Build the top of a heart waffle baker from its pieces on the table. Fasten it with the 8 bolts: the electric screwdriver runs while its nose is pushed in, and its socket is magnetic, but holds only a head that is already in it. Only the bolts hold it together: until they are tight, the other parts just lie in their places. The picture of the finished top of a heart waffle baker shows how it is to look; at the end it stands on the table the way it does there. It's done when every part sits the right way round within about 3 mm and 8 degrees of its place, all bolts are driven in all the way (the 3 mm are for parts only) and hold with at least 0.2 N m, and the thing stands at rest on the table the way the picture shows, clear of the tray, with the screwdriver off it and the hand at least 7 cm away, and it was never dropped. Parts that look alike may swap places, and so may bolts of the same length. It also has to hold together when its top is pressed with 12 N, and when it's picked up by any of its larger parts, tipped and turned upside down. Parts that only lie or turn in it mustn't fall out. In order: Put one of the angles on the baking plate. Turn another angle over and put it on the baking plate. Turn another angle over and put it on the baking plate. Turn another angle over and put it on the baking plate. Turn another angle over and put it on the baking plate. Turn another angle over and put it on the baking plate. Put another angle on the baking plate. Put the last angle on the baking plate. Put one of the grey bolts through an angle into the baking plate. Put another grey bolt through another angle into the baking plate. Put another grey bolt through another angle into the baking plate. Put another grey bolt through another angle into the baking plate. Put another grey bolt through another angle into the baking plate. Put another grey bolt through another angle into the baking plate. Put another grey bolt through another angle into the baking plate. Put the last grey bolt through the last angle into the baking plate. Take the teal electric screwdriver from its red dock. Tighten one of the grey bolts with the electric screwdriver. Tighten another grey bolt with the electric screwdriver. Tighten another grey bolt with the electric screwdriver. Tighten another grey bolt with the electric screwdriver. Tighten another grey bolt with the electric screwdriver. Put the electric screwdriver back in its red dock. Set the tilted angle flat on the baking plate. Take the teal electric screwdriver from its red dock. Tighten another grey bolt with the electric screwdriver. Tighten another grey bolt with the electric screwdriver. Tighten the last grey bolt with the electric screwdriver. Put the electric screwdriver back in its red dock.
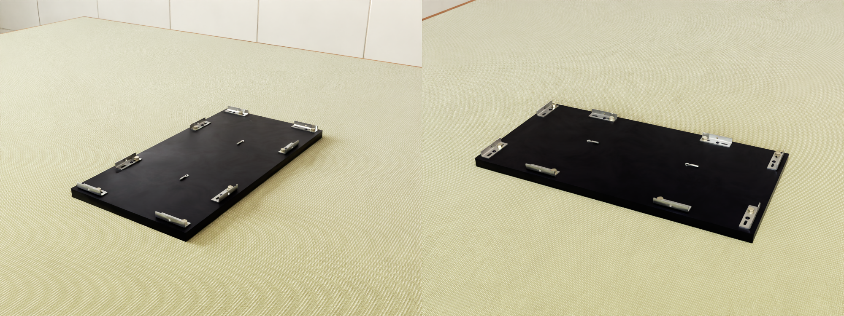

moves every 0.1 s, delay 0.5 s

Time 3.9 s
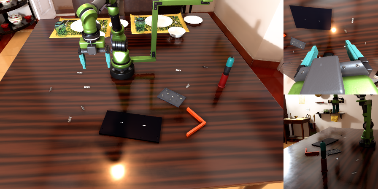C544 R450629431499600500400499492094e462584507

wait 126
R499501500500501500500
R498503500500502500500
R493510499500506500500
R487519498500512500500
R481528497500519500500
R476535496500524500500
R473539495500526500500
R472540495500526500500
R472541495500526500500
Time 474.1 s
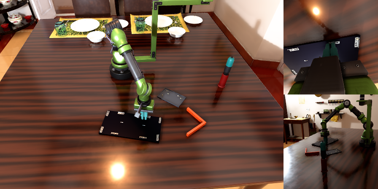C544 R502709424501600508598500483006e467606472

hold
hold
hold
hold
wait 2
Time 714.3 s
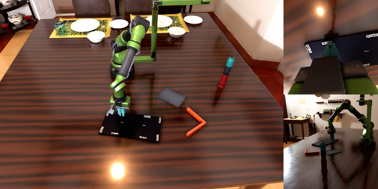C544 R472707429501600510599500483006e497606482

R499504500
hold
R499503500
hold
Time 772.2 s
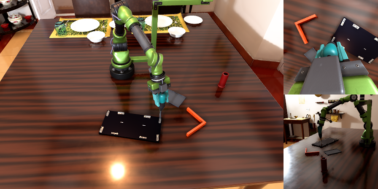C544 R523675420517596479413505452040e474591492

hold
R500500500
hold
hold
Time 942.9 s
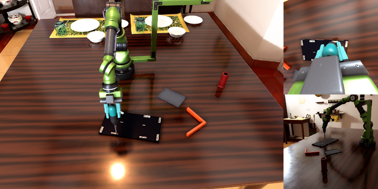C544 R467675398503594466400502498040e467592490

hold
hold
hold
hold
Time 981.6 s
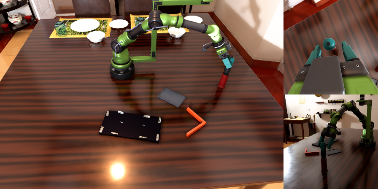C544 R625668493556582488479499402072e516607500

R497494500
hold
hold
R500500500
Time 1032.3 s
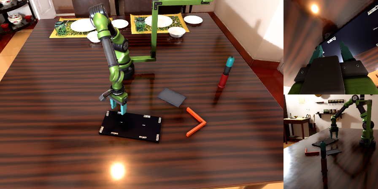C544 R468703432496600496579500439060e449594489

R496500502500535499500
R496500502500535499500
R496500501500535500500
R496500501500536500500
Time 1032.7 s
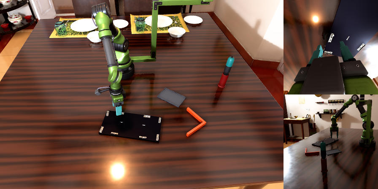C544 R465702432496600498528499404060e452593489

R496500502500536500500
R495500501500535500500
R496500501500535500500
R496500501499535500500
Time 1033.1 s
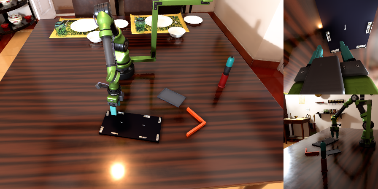C544 R463703433497600501474500403060e454593489

R496500501499535500500
R495500501500536499500
R495500501500536499500
R496499501499535500500
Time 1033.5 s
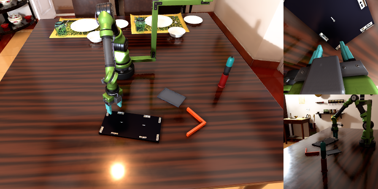C544 R461703433498600502427500431060e456593489

R496499501500535501500
R496500501500535500500
R496501500499535500500e501500500
R496500500500535500500
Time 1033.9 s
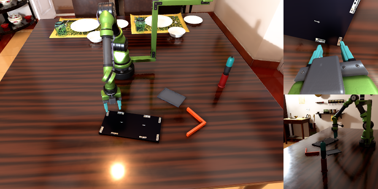C544 R460702434499600502404499473060e458592490

R495500501500536500500
R496500501500535501500
R496500501500535501500
R495500502499536500500
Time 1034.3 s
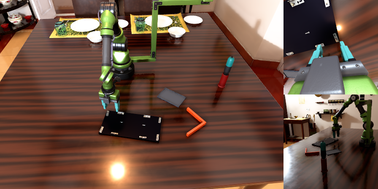C544 R458702434500600501406500534060e460592490

R495500502499535500500
R496500501500534500500
R496501501500532500500
R497504501500525501500
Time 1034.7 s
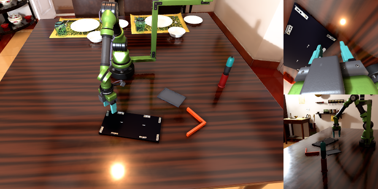C544 R456702435501600501433500574060e462591490

R498508500500518501500
R499509500500510500500
R499507500500504500500
R499505500
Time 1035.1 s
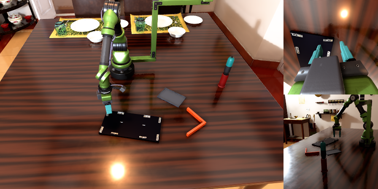C544 R454702435500600500487500599060e464591491

hold
hold
hold
hold
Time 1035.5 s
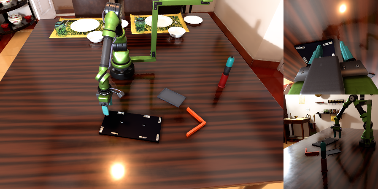C544 R453705435500600500516500599060e466592489

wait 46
R500500500500499500495
R500500499500498500500
R500501497500496500500
R500503494500493500495
R501503493500492500500
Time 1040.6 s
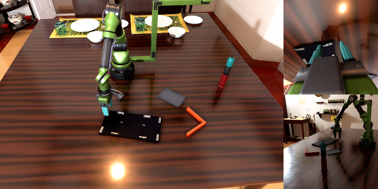C544 R452706435499600500517500599060e466593488

R501503495500494500496
R500502497500497500500
R499501498
R500502500
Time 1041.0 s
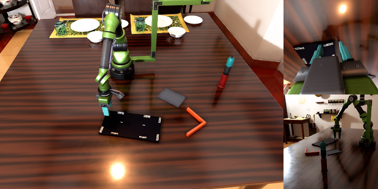C544 R452707435499600500512500599050e466593487

R500504500
R500505500
R500504500
hold
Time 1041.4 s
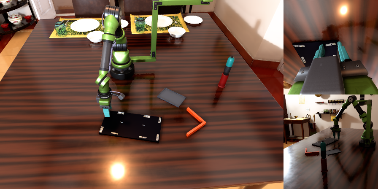C544 R453708433499600500505500600046e465594485

R500501500
hold
hold
hold
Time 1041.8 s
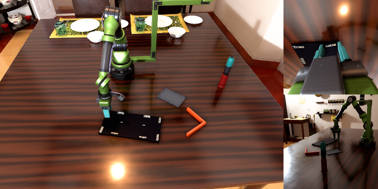C544 R453710432499600500505500600046e465595484

R500500500500500500495
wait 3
R500500500500500500495
R500500500500500500495
R500500500500500500495
R500500500500500500495
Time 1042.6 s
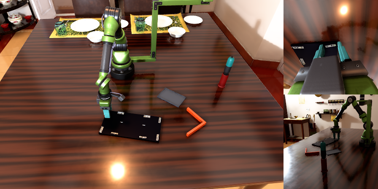C544 R453710433499600500505500600046e465595484

hold
R500500500500500500495
hold
hold
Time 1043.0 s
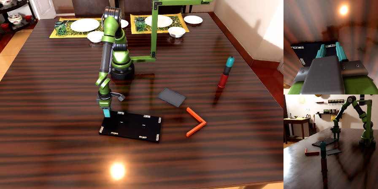C544 R453710433499600500505500600036e465595484

hold
hold
hold
hold
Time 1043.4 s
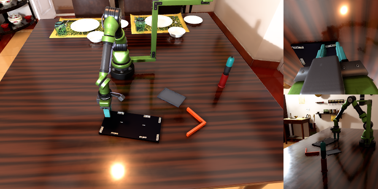C544 R453710432499600500505500600035e465595484

hold
R500500500500502500500
R500499500500505500500
R500499500500507500500
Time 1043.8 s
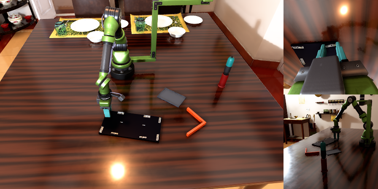C544 R453710432499600500505500600035e465595484

R500500500500507500500
R500500499500505500500
R500500499500503500514
R500500500500502500511
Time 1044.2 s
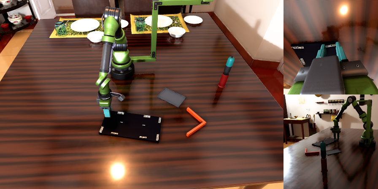C544 R453710432499600500506500600035e465595484

hold
hold
hold
hold
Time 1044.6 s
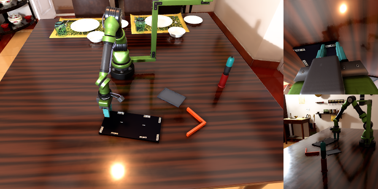C544 R453710432499600500515500599035e466595484

hold
hold
hold
hold
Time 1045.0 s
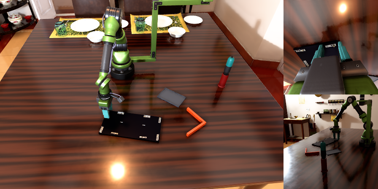C544 R453710432499600500517500599046e466596484

hold
hold
hold
hold
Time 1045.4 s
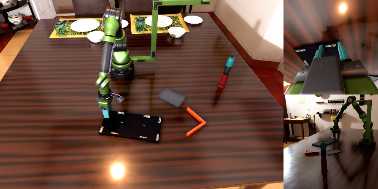C544 R453710432499600500517500599046e466595484

hold
hold
R500498500
R500495500
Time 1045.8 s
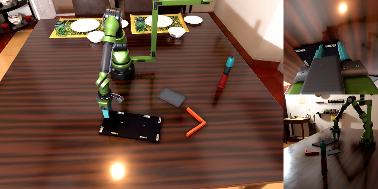C544 R453710432499600500517500599046e466595484

R500495500
R499496501
R499496504
R500497507
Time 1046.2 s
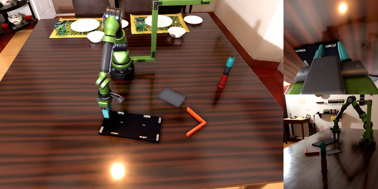C544 R453710432499600500517500599046e466595484

R500499507
R500500506
hold
R500500501
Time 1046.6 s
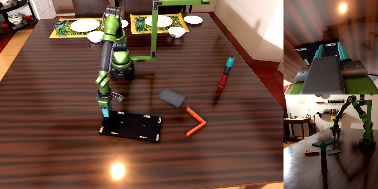C544 R452708432499600500517500599046e466595485

hold
hold
hold
hold
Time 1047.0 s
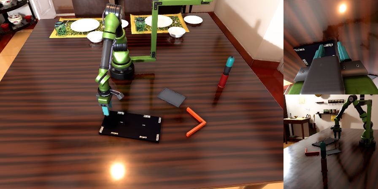C544 R452707435499600500517501599046e466593487

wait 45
R500499500
R500496500
R500493500500499500514
R503490497500496500500
R509489493500491500500
R518493485500483500500
R526497476500474500500
R533499470500467500500
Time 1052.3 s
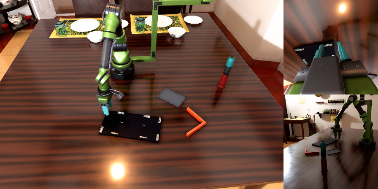C544 R452706436499600500517500599046e466593488

R536499466500464500500
R538500464500463500500
R539501464500462500500
R538501465500462500500
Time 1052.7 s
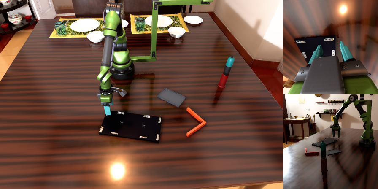C544 R456702432499600500502500600060e467592489

R536501465500463499500
R534502466500464499500
R532502469499466500500
R525504476499474500500
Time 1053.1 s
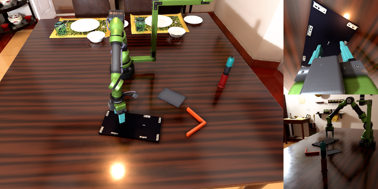C544 R472702417499600500450500587060e470599480

R517507483499482500500
R509508491499491500500
R504506497500497499500
R501504499
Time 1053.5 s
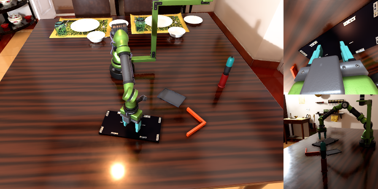C544 R486702403500600501414499552060e474610469

hold
hold
hold
hold
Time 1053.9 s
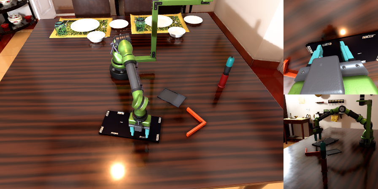C544 R496705394499600500402499518060e477619463

hold
hold
hold
hold
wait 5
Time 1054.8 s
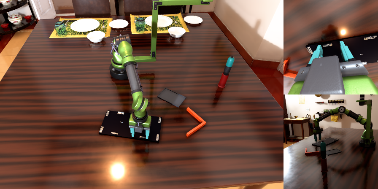C544 R497706394500600500402500517060e477619463

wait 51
R500499500
R500496500
R501492501500500500516
R502484501
R505476502499499501500
R512472505498496501500
R521471510497493500500
R531471515496490500500
R540471519495487501500
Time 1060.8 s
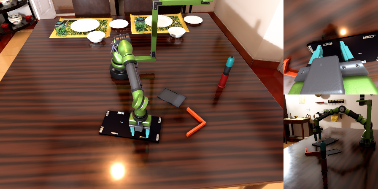C544 R497703394500600500402500517060e477619463

R545471522494486500500e510480522
R546470525494485500500
R546470526494485499500
R545470527494485499500
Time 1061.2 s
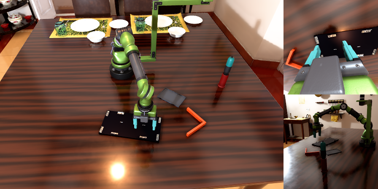C544 R504691397500600496400500510076e479612468

R543470528494485499500
R543471529494485498500
R543471530494486497500
R544472531494486497500
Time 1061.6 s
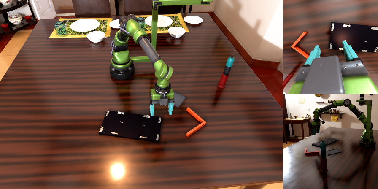C544 R524678407501599487401499487076e484603478

R544477532494485497500
R543484533495485497500
R542492534495485497500
R541498535495485496500
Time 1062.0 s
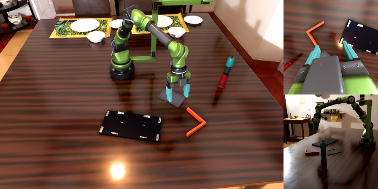C544 R544664420508597478406500465076e487596488

R539500536495485495500
R539500537495485495500
R538499537496485495500
R537499538496485495500
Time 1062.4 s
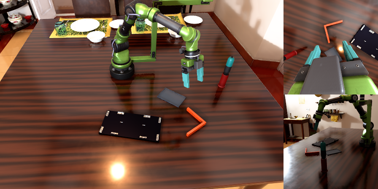C544 R563655435518595473417499445076e490593496

R536499539496485495500
R535500540496485495500
R534500542497485494500
R534499544497485494500
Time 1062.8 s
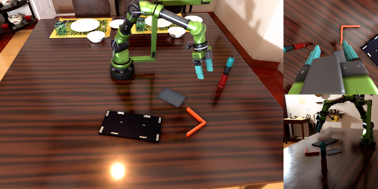C544 R581655451531591471432500427076e493592500

R532497544498485494500
R529497542498486494500
R525498536498488494500
R520499528499491496500
